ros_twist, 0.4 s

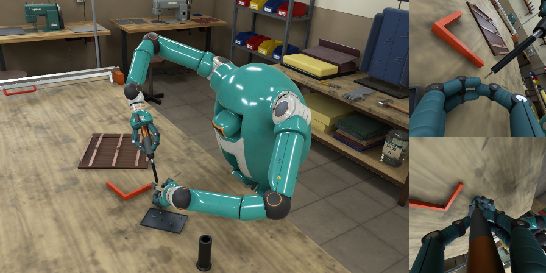R 433 -109 171, 3 64 -77, -77 50 39, 19, tips 0 -18 143, 12 17 145, -12 19 146. L 436 -8 31, -8 -88 -47, -70 -29 65, 0, tips 0 4 129, 12 -3 130, -12 -4 131. Base. Camera 951 1044 890, -49 -73 -47, -84 54 5

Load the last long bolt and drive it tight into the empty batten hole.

right_twist: {linear: {x: -0.018, y: -0.055, z: 0.022}, angular: {x: -0.19, y: 0.05, z: -0.35}}
right_gripper: {position: 0.004}
right_thumb: {thumb_x: 0.000, thumb_y: 0.000, thumb_z: 0.000}
right_index: {index_x: 0.000, index_y: 0.000, index_z: 0.000}
right_middle: {middle_x: 0.000, middle_y: 0.000, middle_z: 0.000}
left_twist: {linear: {x: 0.016, y: 0.058, z: -0.002}, angular: {x: 0.47, y: 0.02, z: 0.04}}
left_gripper: {position: 0.000}
left_thumb: {thumb_x: 0.000, thumb_y: 0.006, thumb_z: 0.002}
left_index: {index_x: 0.000, index_y: -0.004, index_z: 0.001}
left_middle: {middle_x: 0.000, middle_y: -0.003, middle_z: 0.000}
cmd_vel: {linear: {x: 0.000, y: 0.000}, angular: {z: 0.000}}
